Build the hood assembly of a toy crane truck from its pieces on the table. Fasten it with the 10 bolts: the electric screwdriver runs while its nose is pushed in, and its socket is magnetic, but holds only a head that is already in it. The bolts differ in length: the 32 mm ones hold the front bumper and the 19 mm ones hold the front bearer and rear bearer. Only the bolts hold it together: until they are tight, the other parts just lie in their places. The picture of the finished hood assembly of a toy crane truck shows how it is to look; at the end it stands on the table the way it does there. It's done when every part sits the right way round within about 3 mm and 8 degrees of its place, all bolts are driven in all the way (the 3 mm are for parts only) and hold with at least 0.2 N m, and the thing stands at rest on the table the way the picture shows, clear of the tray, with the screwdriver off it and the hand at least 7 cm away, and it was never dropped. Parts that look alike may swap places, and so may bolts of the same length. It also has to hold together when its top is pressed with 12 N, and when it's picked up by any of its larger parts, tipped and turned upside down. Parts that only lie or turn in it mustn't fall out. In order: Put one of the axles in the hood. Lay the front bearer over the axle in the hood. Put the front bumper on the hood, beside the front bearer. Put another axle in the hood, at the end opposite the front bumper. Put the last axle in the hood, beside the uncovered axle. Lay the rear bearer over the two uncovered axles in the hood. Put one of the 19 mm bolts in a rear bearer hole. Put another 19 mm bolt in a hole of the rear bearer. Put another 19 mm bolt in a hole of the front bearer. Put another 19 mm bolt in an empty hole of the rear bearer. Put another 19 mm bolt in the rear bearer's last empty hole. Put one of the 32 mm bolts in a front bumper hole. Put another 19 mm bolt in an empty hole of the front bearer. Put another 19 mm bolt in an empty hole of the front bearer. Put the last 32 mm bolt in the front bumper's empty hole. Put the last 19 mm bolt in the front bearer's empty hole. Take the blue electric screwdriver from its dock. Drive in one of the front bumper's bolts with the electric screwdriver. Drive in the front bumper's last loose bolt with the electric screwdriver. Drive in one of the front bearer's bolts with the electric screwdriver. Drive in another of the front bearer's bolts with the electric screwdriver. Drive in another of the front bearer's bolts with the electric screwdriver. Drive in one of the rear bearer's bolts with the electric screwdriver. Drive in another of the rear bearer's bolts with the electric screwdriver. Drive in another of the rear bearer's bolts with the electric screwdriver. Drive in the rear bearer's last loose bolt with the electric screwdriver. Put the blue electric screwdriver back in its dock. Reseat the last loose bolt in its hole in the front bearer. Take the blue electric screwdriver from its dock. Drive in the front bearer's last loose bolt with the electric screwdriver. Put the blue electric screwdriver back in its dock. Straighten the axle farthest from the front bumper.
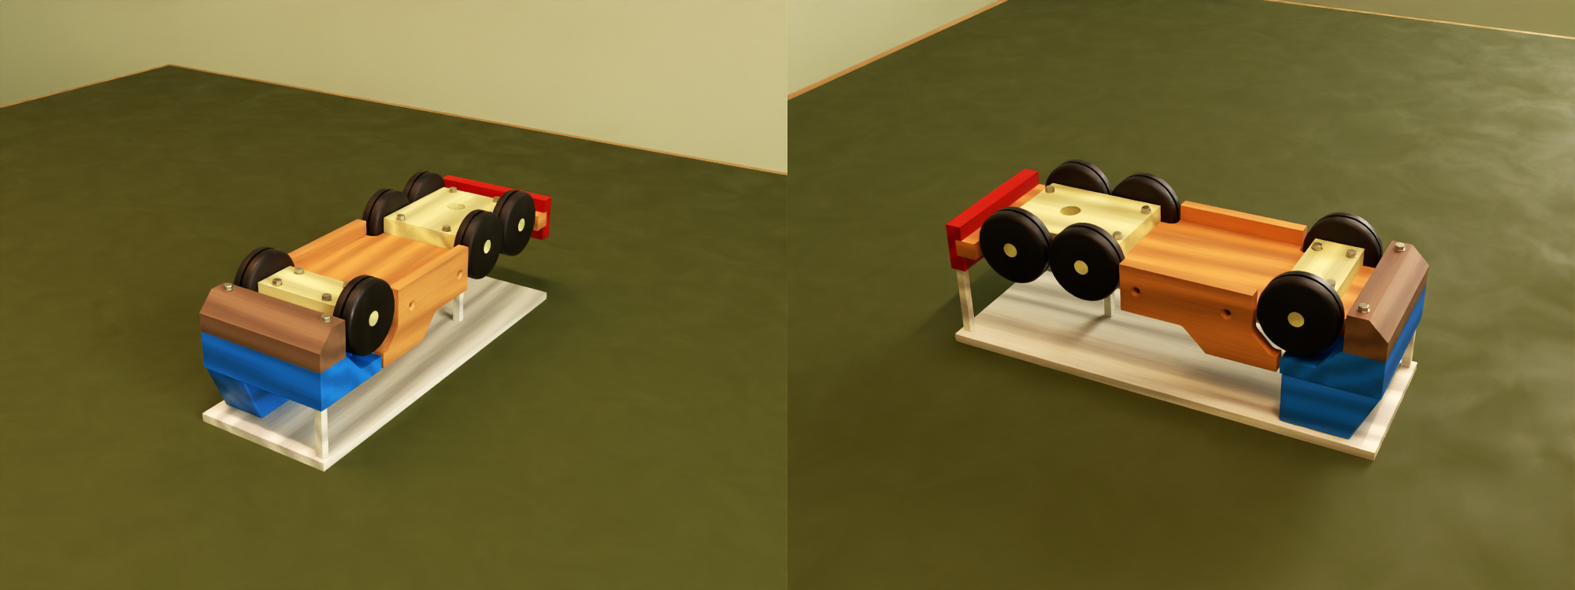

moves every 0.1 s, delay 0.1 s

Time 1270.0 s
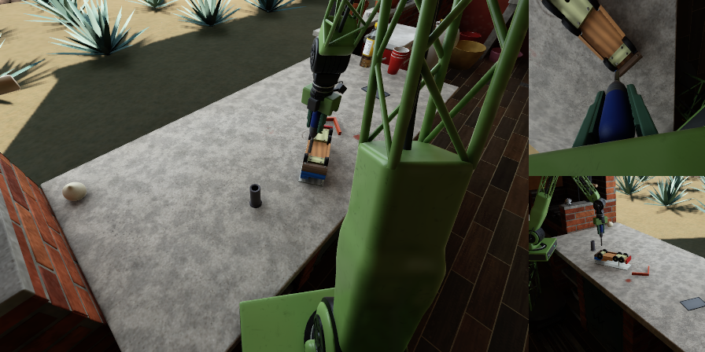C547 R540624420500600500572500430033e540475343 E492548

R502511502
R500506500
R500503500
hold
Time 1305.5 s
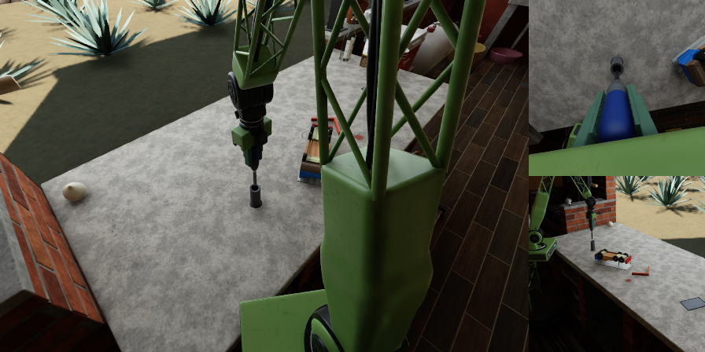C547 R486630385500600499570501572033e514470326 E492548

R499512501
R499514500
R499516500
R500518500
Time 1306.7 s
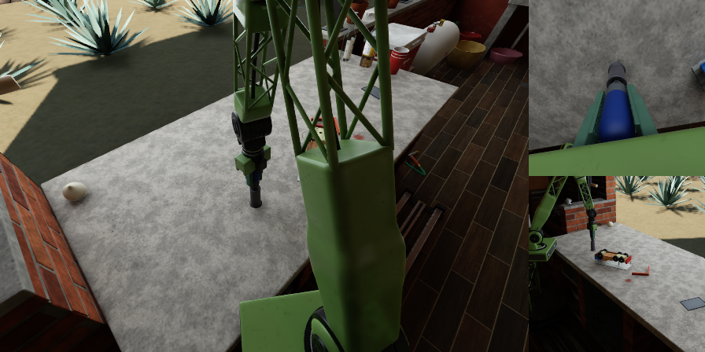C547 R486656385500600499570501572033e503483350 E492548

hold
R500500500
hold
hold
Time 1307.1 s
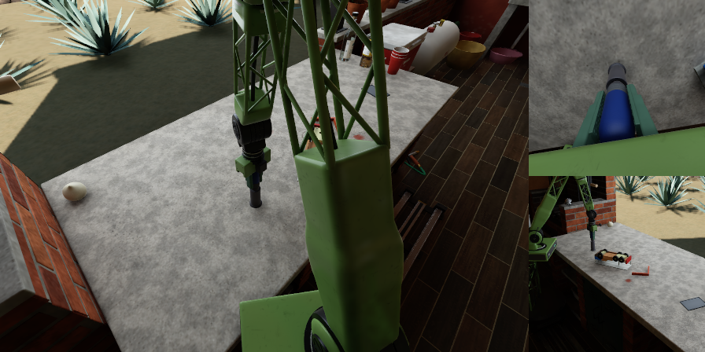C547 R486656385500600499570501572033e502483351 E492548

hold
R500500500500500500514
R500500500500500500513
hold
hold
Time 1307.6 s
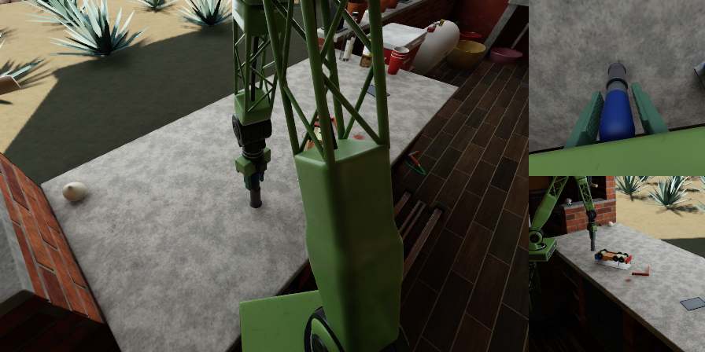C547 R486656385500600499570501572046e502483351 E492548

R500499500
R500495500
R500489500
R500480500
R500471500
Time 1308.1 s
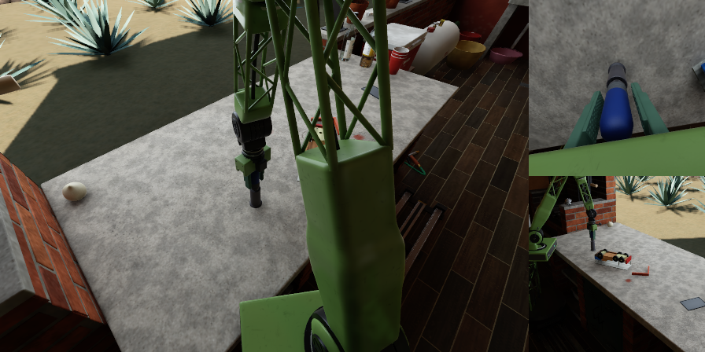C547 R486651385500600499570501572046e504480346 E492548

R501464500
R501461500
R500462500
R499466500
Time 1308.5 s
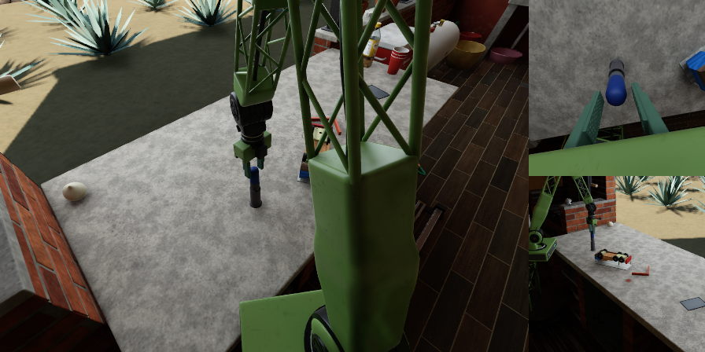C547 R486637385500600499570501572046e512472331 E492548

R499476500
R499486500
R499494500
hold
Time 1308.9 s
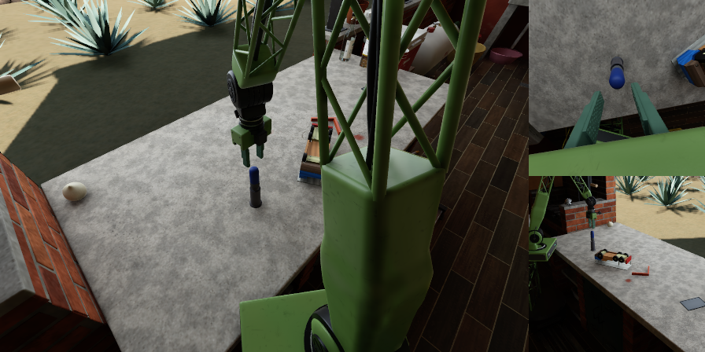C547 R486627385500600499570501572046e514469325 E492548

hold
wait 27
R501500501
R503501504500502500500
R506502508500504500477
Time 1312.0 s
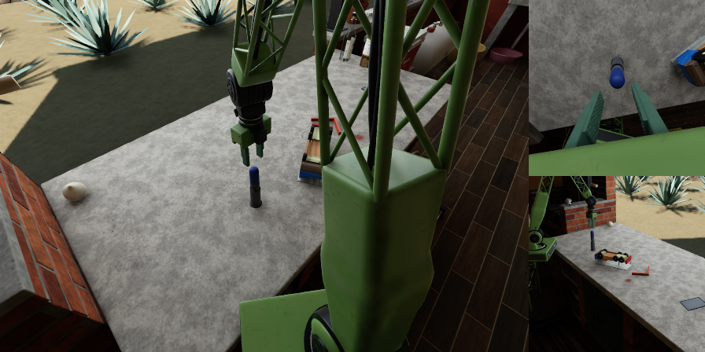C547 R486627385500600499570501571046e515470325 E492548

R511503514501506500500
R516504521501509500500
R522505529501513500500
R525505536502515500500
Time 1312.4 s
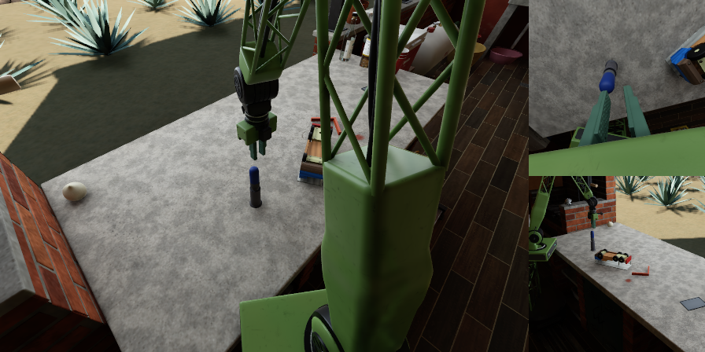C547 R493629395500600500580500560023e517471332 E492548

R528503540503516500500
R530503541504516500500
R531502541504516500500
R531501541504515500500
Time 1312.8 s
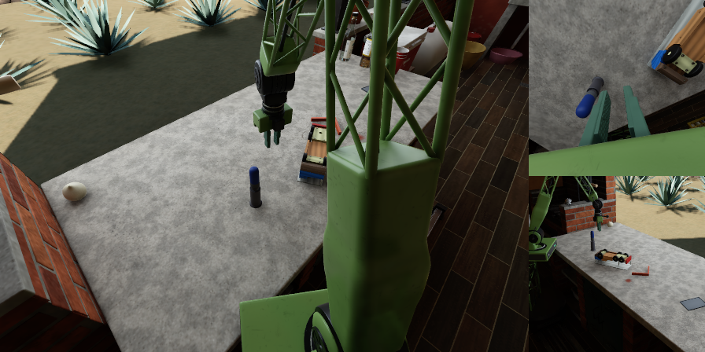C547 R506630413500600505592498539023e522475342 E492548

R530502542504515501500
R529501542505515501500
R529501542505515500500
R529501542505514500500
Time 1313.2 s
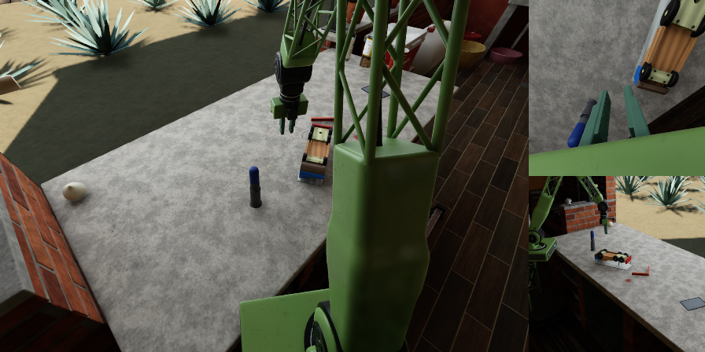C547 R517631429500600510598498520023e529479351 E492548

R530503542505514500500
R531504541505513501500
R530506541505513501500
R529508541504513500500
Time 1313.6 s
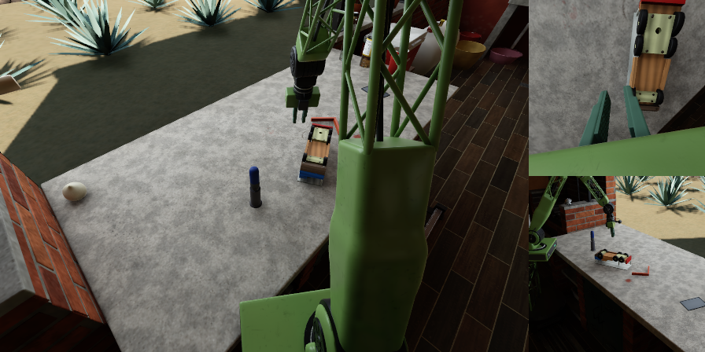C547 R532633450502599517600499496023e535484361 E492548

R528512540504513500500
R528516539503512501500
R525522534502510501500
R520527528501508500500
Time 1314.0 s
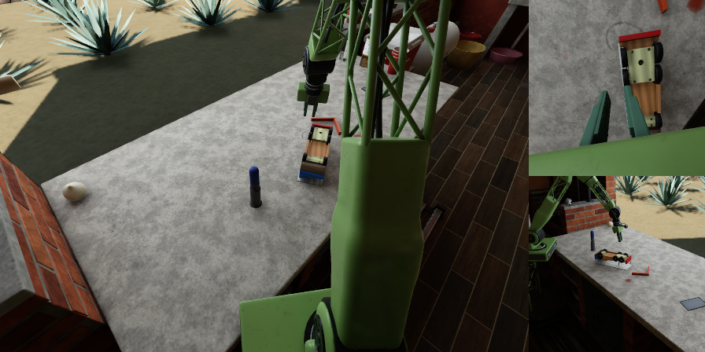C547 R542638465503598519598501480023e541493375 E492548

R513528517499505500500
R507526509498503500500
R504519504
R502511502499501500500
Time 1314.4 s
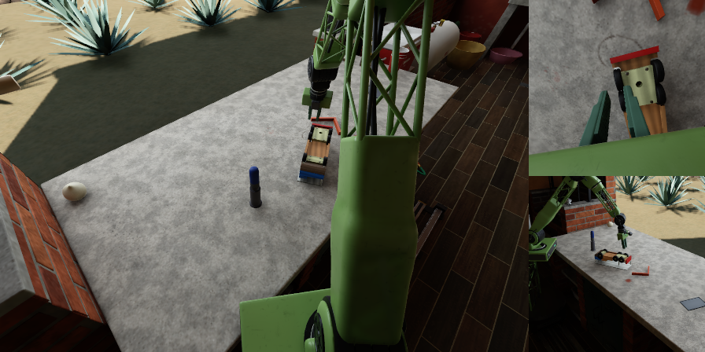C547 R547651471505598517596500473023e543501384 E492548

hold
R500502500
hold
hold
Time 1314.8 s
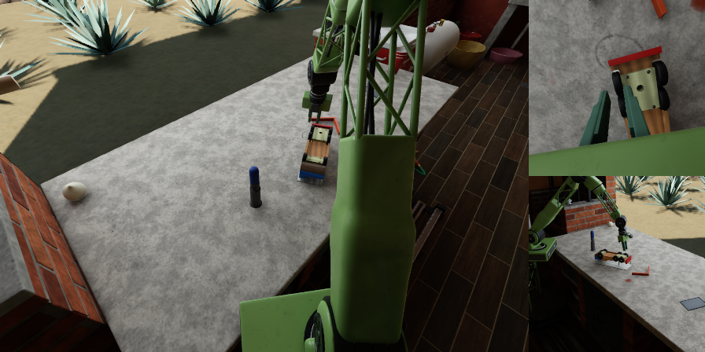C547 R548652472505599516596500472023e543502385 E492548

hold
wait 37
R500502500
R500506500
R500510500
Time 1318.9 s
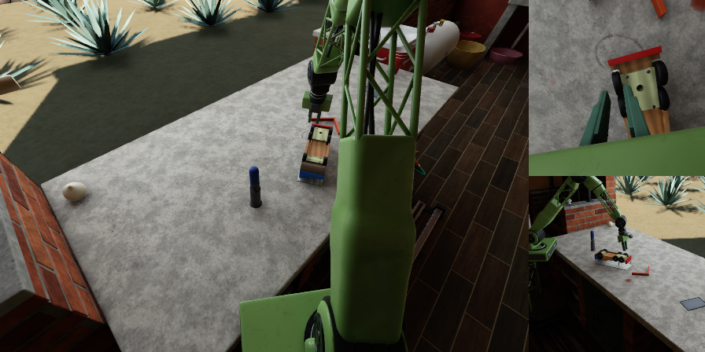C547 R548653472505599517596500472023e543503386 E492548

R501513500
R501513501
R500512501
R500510500
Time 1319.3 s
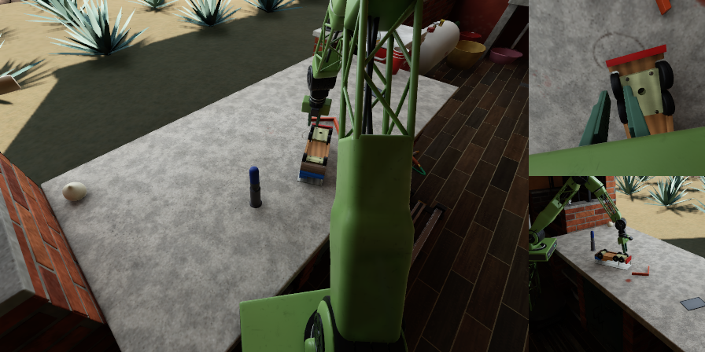C547 R548658472505599516596500472023e543506389 E492548

R500507500
R500505500
hold
hold
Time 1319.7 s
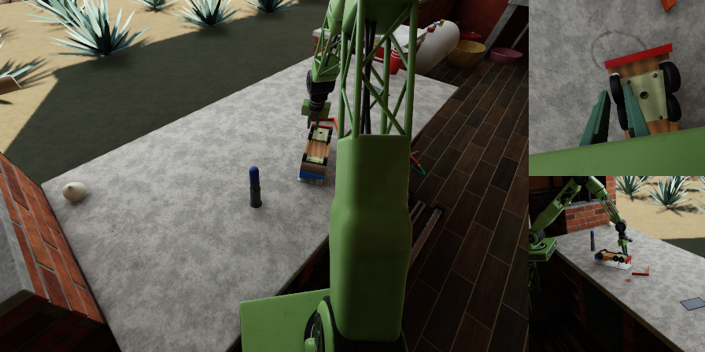C547 R548661472505599516596500473023e543507390 E492548

R500499500500500500477
R500500500
hold
hold
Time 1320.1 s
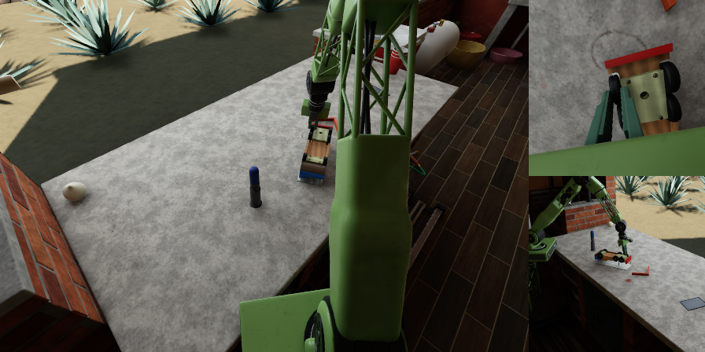C547 R548661472505599516596500473014e543507390 E492548

hold
hold
hold
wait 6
R500500500498500501500
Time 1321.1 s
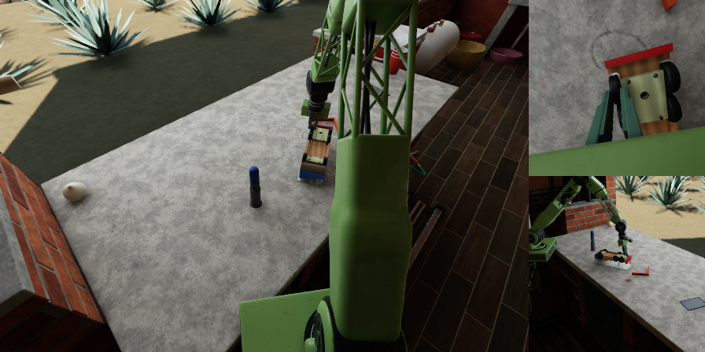C547 R548661472505599516596500473013e543507390 E492548

R500500500496500501500
R500501500492500502500
R500501500490500503500
R500501500489500504500
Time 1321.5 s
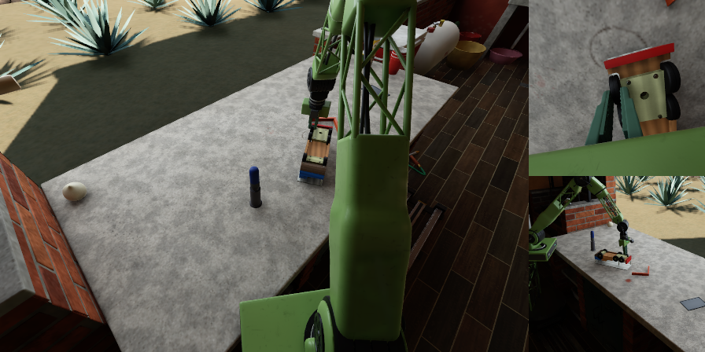C547 R548661472501600504596500473013e544509393 E492548

R500500500489500504500
R500500500489500503500
R500500500489499503500
R500500501491499503500
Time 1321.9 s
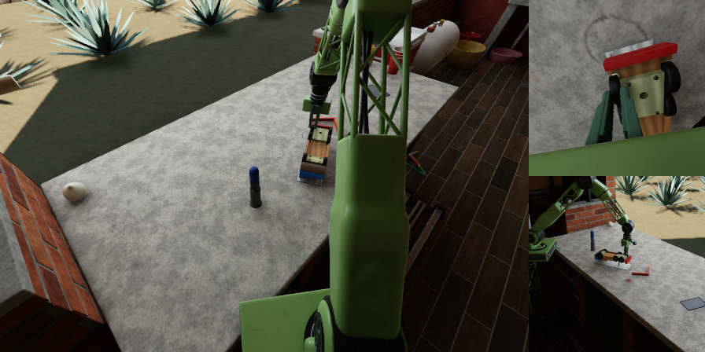C547 R548661472496599487596500473013e546515398 E492548

R500500501493500502500
R500500501496500501500
hold
hold
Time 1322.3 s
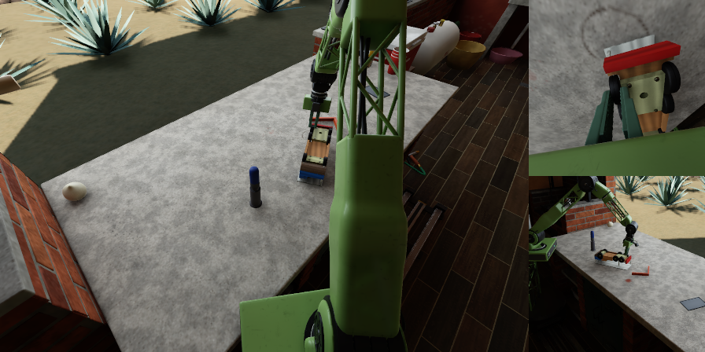C547 R548661472495598482596500473013e547518401 E492548

hold
hold
R500499500501500500515
R501499500501500500510
hold
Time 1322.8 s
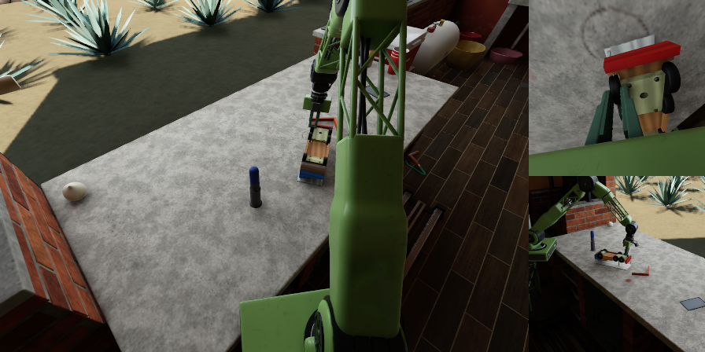C547 R548661472495598482596500473027e547517400 E492548

R500501500
hold
hold
hold
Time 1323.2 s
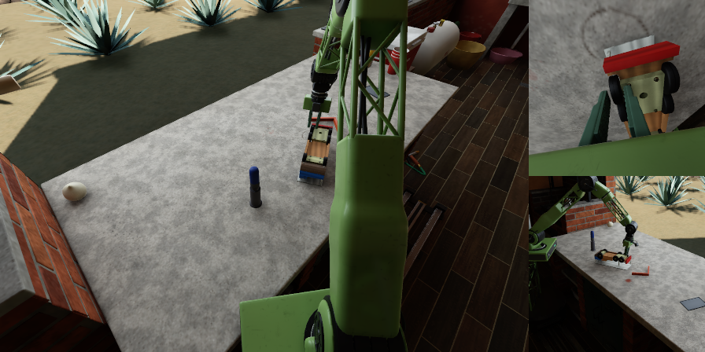C547 R548661472495598483596500473023e547517400 E492548

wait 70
R500499500
R500495500
R500490500
R500480500
R501470500
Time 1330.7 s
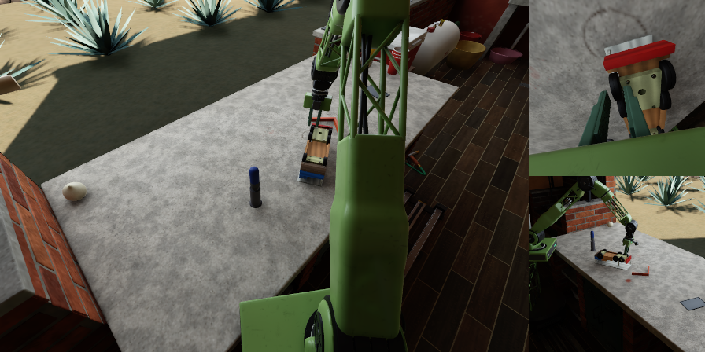C547 R548656472495598483596500473023e547515398 E492548

R501461500
R500456501
R500459501
R500466500
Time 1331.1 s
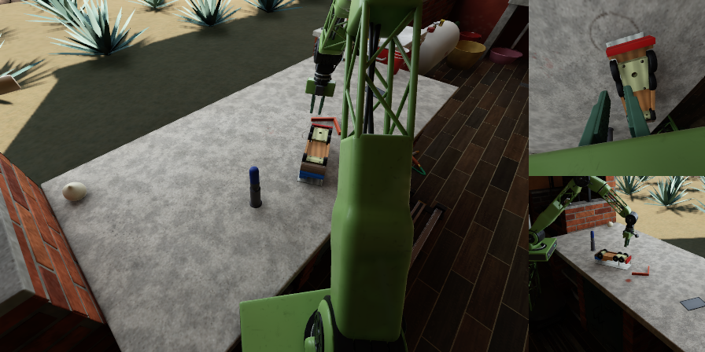C547 R548636472495598483596500473023e546507390 E492548

R500477500
R499486500
R500494500
hold
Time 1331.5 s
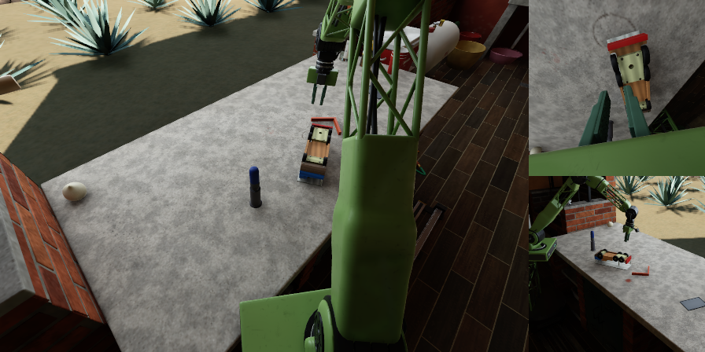C547 R548631472495598483596500473023e546504387 E492548

hold
hold
hold
hold
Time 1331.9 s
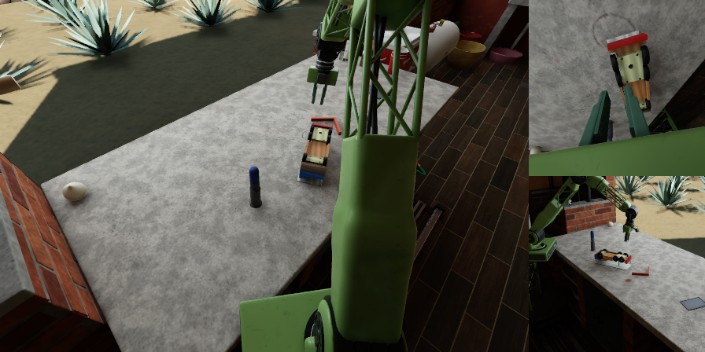C547 R548631472495598483596500473023e546504387 E492548

hold
hold
hold
hold
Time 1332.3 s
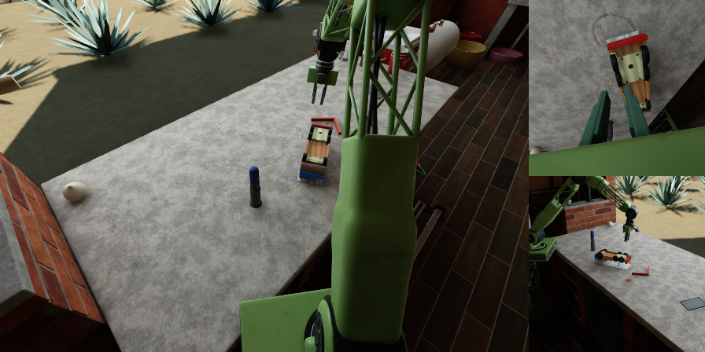C547 R548631472495598483596500473023e546504387 E492548

done
